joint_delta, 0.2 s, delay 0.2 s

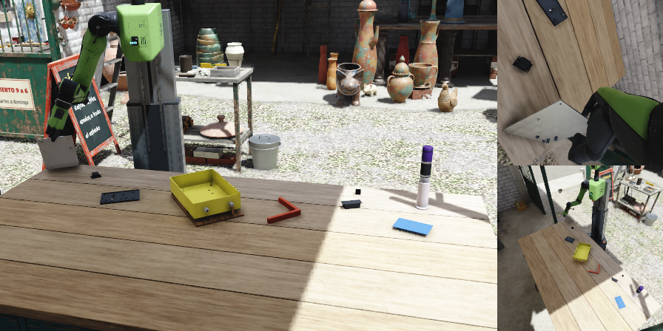R joints -6 27 120 -100 -5, 363 -355 934, -36 -47 -80, 92 -6 -38, 21, tips 17 21 106, 17 71 107, 6 43 74, -10 40 66. Torso joints 821. Base. Camera 2460 430 1590, -93 2 -37, 3 100 -3

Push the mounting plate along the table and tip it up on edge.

R361592613573627499t500500500i500500501m500500500r500500500 B500500500
